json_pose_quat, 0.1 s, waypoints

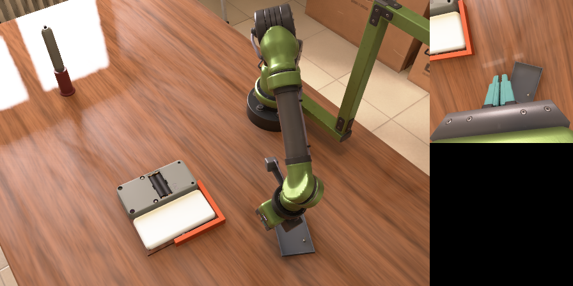R 291 300 68, -3 -30 -95, -100 9 0, 6. Camera 687 625 912, -39 -52 -76, -80 59 0
{"arm": {"position": [0.291, 0.300, 0.068], "rotation": [0.113, 0.666, -0.730, 0.103], "gripper": 0.006}}

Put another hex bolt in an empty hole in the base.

{"arm": {"position": [0.305, 0.282, 0.067], "rotation": [0.161, 0.576, -0.793, 0.116], "gripper": 0.000}}
